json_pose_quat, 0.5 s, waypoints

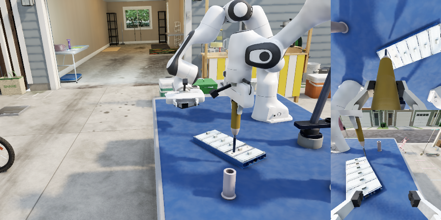R 540 -201 917, 0 97 -25, 100 0 -1, 80. L 392 122 994, 1 0 -100, 8 -100 0, 35. Camera 710 1047 1322, -5 -94 -33, -100 6 -3
{"right": {"position": [0.540, -0.201, 0.917], "rotation": [0.435, -0.560, -0.556, -0.433], "gripper": 0.080}, "left": {"position": [0.392, 0.122, 0.994], "rotation": [0.001, 0.999, 0.038, 0.005], "gripper": 0.035}}

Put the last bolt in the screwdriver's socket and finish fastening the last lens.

{"left": {"position": [0.392, 0.122, 0.993], "rotation": [0.001, 0.999, 0.037, 0.004], "gripper": 0.025}}
